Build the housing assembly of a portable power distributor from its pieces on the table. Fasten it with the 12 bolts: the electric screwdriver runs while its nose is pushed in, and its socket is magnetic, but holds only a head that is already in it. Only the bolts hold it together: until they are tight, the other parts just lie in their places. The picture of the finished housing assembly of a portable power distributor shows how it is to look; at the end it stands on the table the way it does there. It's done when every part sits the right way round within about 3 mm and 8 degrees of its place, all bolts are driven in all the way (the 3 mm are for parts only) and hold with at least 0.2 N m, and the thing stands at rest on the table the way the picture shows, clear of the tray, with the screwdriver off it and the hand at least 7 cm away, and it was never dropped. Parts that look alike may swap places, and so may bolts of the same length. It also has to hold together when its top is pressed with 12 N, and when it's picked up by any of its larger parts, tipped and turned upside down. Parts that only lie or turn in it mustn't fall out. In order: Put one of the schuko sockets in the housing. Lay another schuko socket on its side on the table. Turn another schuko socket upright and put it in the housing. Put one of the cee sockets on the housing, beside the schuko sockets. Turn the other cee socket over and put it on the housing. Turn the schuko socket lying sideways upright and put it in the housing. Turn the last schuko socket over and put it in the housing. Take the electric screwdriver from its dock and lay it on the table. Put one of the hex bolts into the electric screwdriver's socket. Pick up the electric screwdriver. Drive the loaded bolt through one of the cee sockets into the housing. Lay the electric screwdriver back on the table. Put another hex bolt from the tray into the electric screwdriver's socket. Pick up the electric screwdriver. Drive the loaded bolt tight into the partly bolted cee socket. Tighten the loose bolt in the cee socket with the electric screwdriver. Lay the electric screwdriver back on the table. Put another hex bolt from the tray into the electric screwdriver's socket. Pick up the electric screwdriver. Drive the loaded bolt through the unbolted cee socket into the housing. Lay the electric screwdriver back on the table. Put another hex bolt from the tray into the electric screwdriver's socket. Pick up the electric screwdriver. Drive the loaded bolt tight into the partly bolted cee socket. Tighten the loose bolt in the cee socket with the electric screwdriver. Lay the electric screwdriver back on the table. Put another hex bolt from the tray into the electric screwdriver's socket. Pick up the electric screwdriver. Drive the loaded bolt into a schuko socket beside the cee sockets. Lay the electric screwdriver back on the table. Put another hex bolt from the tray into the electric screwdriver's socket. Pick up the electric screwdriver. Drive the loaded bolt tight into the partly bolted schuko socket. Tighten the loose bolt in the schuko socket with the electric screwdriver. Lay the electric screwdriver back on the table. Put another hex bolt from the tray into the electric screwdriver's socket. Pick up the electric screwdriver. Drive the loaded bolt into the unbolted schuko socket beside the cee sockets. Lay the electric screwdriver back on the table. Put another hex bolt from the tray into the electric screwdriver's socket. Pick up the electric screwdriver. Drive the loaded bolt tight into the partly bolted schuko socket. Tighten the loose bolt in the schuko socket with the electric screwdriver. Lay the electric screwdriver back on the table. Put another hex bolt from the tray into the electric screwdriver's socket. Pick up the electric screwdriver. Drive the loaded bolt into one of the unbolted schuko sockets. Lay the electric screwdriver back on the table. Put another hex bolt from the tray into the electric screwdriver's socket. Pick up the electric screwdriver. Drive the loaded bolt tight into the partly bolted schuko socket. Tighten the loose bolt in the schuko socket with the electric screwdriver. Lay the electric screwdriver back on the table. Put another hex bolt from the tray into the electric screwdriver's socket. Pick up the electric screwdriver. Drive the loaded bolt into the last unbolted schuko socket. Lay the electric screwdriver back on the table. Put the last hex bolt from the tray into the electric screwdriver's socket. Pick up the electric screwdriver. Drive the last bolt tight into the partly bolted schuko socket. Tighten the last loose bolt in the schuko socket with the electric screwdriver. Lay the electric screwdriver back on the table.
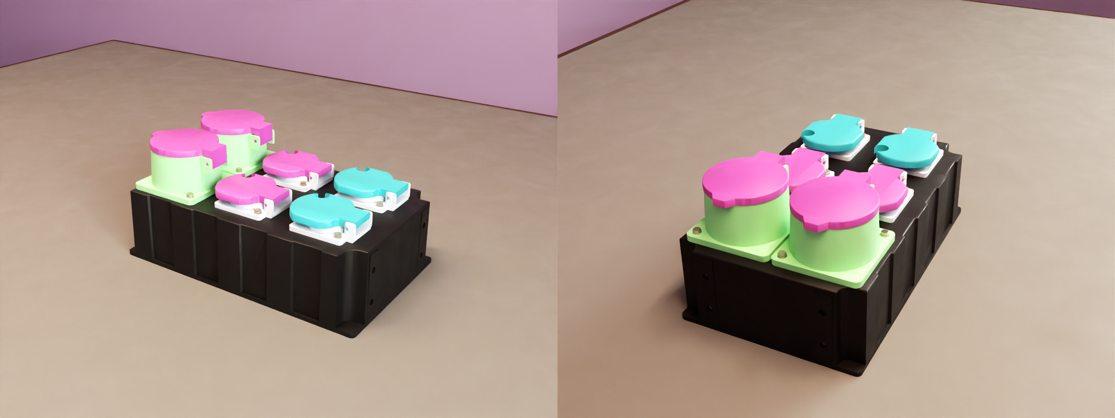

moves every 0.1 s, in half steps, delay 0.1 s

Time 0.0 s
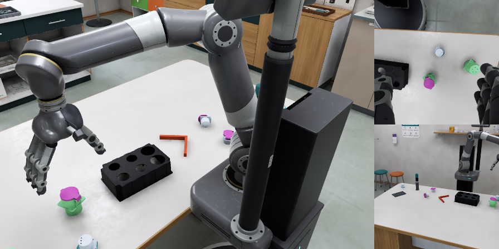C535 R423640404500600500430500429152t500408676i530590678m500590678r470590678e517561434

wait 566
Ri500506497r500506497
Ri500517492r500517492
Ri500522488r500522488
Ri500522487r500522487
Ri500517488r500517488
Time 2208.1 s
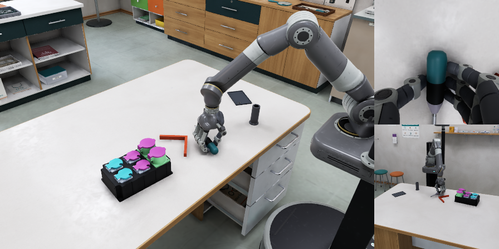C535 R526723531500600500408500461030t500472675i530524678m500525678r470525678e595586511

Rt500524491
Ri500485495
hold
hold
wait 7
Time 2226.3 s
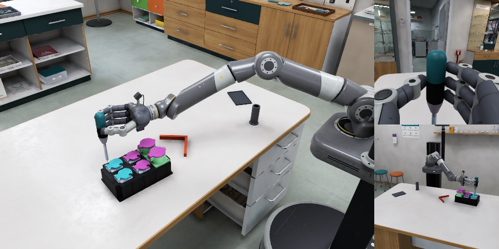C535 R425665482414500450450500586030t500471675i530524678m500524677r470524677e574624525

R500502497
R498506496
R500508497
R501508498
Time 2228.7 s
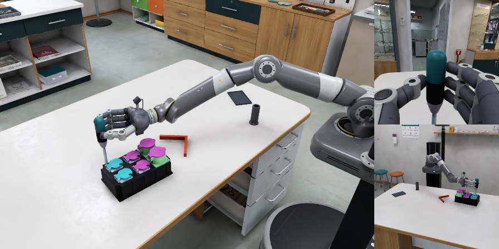C535 R425669481414500449449500586030t500471675i530524678m500524677r470524677e573627524

hold
hold
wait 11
R500496500
R502492501
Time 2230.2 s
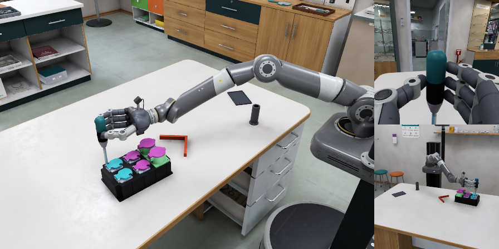C535 R425669481414499450450500586030t500471675i530523678m500524677r470524677e573627524

R503488500
R503486500
hold
hold
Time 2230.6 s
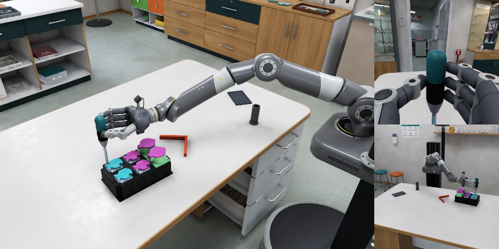C535 R425668481414500450450500586030t500471675i530523678m500524677r470524677e574625524

hold
hold
hold
hold
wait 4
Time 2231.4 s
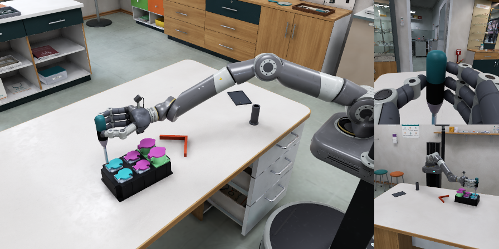C535 R425668481414500450450500586030t500471675i530523678m500524677r470524677e574625524

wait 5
Ri500485494
hold
hold
Ri500485495
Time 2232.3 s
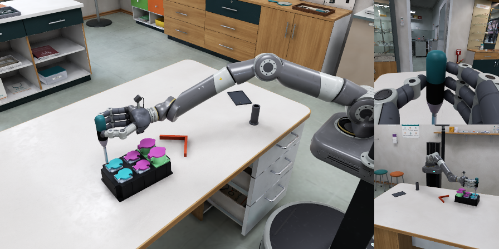C535 R425668481414500450450500586030t500471675i530523678m500524677r470524677e574625524

hold
hold
hold
hold
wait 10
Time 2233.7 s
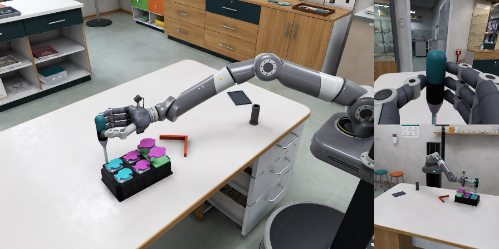C535 R425668481414500450450500586030t500471675i530523678m500524677r470524677e574625524

hold
hold
hold
hold
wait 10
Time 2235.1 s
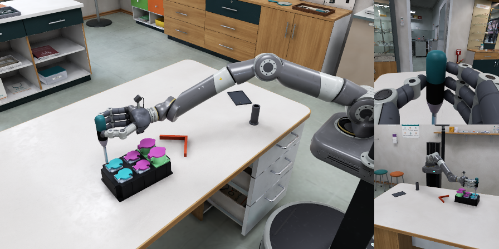C535 R425668481414500450450500586030t500471675i530523678m500524677r470524677e574625524

hold
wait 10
Rr500486495
hold
hold
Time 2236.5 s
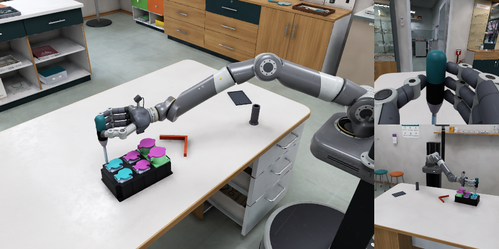C535 R425668481414500450450500586030t500471675i530523678m500524677r470524677e574625524

hold
hold
Rr500487496
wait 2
R500498503
R500500503
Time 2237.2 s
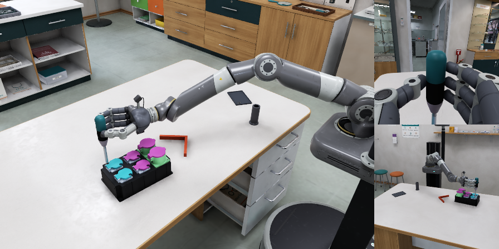C535 R425668481414500449449500586030t500471675i530523678m500524677r470524677e574625524

R502502504
R500502503
R499502502
hold
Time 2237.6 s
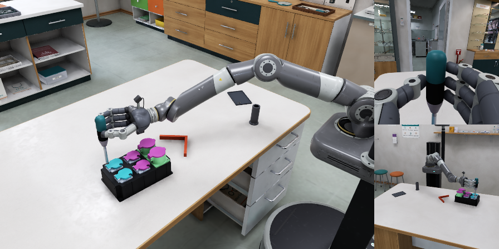C535 R425669482414500449449500586030t500471675i530523678m500524677r470524677e574626525

R504498498
R507496498
R506496502
R500498506
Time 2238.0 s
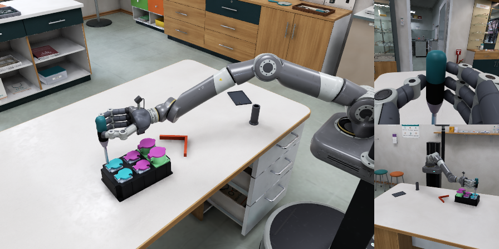C535 R426669482414500450450500586030t500471675i530523678m500524677r470524677e574625525

R496500502
R495500496
R502500494
hold
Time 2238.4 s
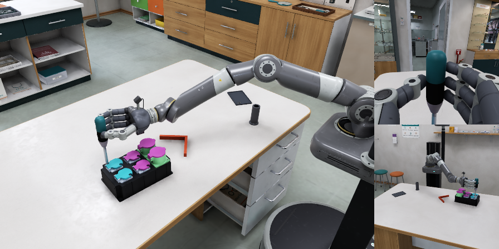C535 R425669481414500449449500586030t500471675i530523678m500524677r470524677e573626525

R503498503
R500498506
R496498505
R496498499
